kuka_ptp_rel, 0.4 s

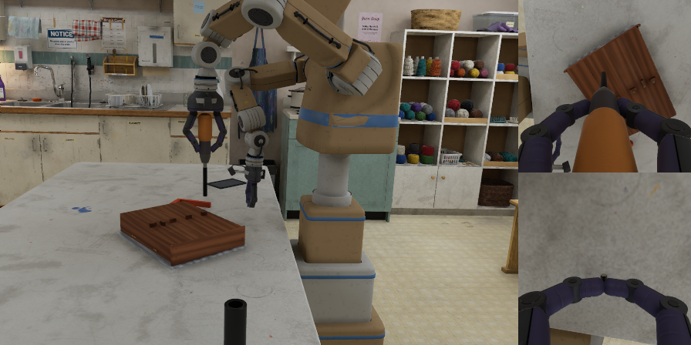R joints 83 -3 -125 105 -59 -20 -84, 265 -82 37, 7 1 -100, 16 -99 0, 0, tips 0 -8 130, 0 5 130. L joints 125 25 -120 103 -68 26 -5, 401 222 296, 1 -3 -100, 99 17 0, 23, tips 0 19 145, 0 -21 145. Torso joints 548. Base. Camera 332 1414 506, -6 -97 -23, -100 6 3

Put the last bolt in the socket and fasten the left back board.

R: PTP_REL {A1 10.26, A2 9.00, A3 4.73, A4 13.06, A5 -3.98, A6 4.92, A7 2.84}
L: GRIP(7.9)
